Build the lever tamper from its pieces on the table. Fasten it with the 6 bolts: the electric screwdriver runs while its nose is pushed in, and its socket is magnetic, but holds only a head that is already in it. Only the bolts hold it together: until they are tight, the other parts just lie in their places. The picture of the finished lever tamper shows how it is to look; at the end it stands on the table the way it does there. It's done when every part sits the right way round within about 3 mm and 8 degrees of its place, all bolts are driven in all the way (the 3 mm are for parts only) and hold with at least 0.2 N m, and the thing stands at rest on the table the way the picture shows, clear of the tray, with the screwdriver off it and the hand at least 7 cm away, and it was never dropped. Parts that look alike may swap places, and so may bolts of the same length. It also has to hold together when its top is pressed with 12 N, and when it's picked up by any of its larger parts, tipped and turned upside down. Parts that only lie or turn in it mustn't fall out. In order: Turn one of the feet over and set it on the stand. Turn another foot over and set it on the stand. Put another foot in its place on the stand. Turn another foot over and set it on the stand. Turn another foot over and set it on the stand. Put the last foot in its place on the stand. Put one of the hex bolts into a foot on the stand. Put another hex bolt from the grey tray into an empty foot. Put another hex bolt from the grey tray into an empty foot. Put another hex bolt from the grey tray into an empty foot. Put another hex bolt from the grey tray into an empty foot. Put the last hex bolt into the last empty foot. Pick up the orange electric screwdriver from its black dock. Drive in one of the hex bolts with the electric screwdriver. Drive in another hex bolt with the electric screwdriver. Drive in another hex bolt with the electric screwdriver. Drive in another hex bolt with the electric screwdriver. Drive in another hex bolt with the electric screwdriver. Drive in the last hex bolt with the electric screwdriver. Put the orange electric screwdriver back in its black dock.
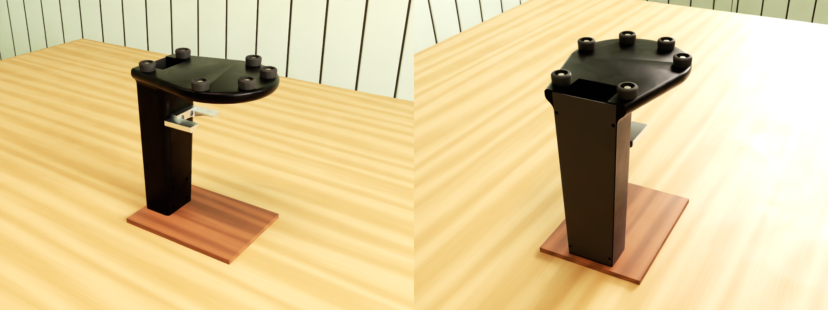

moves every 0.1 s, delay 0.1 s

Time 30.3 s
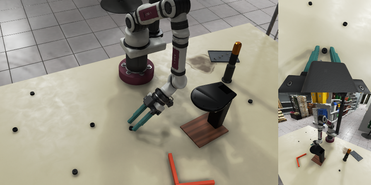C544 R496715426432565465455501589031

R498505500
R499504500500500500500
R500503500
R500502500
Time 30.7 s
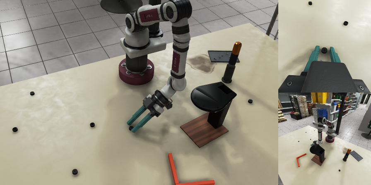C544 R495717426432564465455501589031

R500502500
hold
hold
R500500500500500500483
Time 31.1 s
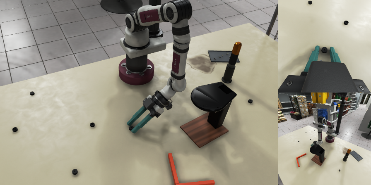C544 R495717426432564465455501589031

hold
hold
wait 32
R500499500
R500494500
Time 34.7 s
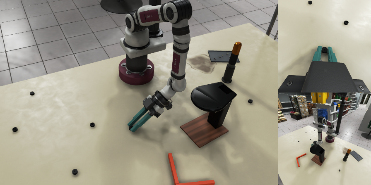C544 R495717426432564465455501589018

R501490500501500498500
R501488499504502492500
R500487497507503486500
R500489496509504481500
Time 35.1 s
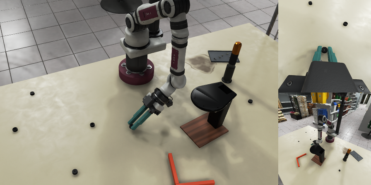C544 R495713426437571469456501590018

R501491496511505477500
R503492494511506475500
R504494493510506474500
R504496493509505474500
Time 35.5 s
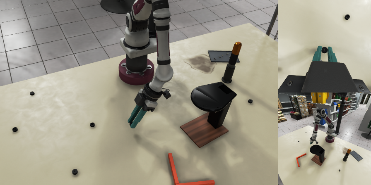C544 R496709424464592486463500593018

R504498493509505473500
R505500493509505473500
R506502493508504473500
R506504493507504473500
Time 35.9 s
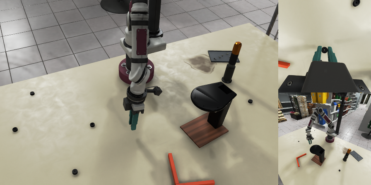C544 R498708421501600501471500596018

R505506493506505472500
R505507493506505472500
R504509493505505473500
R503510493504505475500
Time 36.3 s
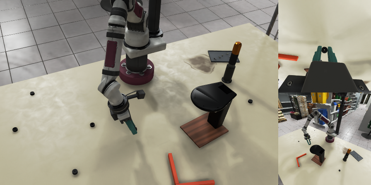C544 R500711417541591510478500597018

R502510494503504480500
R501510497502502488500
R501511499501501495500
R500508500
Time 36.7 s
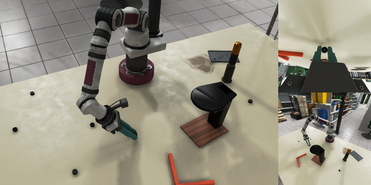C544 R500715415563577511482500598018

R500505501
R500503501
R500503500
hold
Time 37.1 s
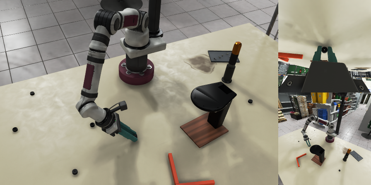C544 R500717415563577511483500598018

hold
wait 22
R500500500500500500514
hold
hold
